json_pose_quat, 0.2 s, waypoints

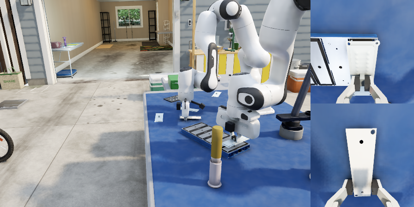R 468 -273 778, 0 0 -100, 21 98 0, 32. L 321 109 824, 0 0 -100, -50 86 0, 7. Camera 710 1047 1322, -5 -94 -33, -100 6 -3
{"right": {"position": [0.468, -0.273, 0.778], "rotation": [0.002, -0.107, -0.994, 0.001], "gripper": 0.032}, "left": {"position": [0.321, 0.109, 0.824], "rotation": [0.001, -0.260, 0.965, -0.002], "gripper": 0.007}}

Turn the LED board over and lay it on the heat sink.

{"right": {"position": [0.469, -0.272, 0.779], "rotation": [0.003, -0.105, -0.994, 0.001], "gripper": 0.027}, "left": {"position": [0.321, 0.109, 0.814], "rotation": [-0.001, -0.262, 0.965, -0.003], "gripper": 0.006}}
